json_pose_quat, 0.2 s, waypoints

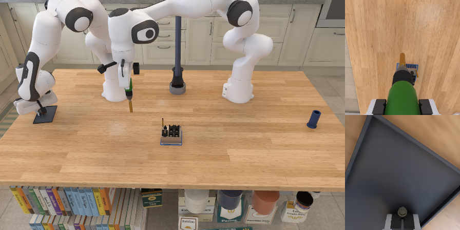R 265 -735 17, 1 0 -100, 66 -75 0, 3. L 467 -201 330, 0 0 -100, -100 -8 0, 34. Camera 1416 6 894, -79 -2 -61, -2 100 0
{"right": {"position": [0.265, -0.735, 0.017], "rotation": [0.000, 0.935, 0.355, 0.004], "gripper": 0.003}, "left": {"position": [0.467, -0.201, 0.330], "rotation": [0.000, 0.735, -0.678, -0.003], "gripper": 0.034}}

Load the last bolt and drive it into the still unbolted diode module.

{"right": {"position": [0.293, -0.668, 0.059], "rotation": [-0.147, 0.917, 0.365, 0.062], "gripper": 0.000}, "left": {"position": [0.467, -0.201, 0.331], "gripper": 0.000}}
